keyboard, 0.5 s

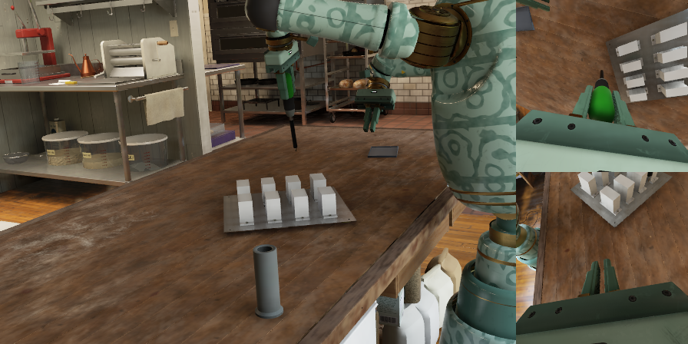R 305 328 1714, -31 76 -57, -88 -1 47, 9. L 65 188 1566, 10 96 24, -46 26 -85, 34. Base. Camera 476, -2 25 97, 100 7 0

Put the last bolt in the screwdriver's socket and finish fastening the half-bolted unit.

R> d96 r51 w42 i15 q8 l6 L> a76 f14 s2 k9 q19 j1 x33
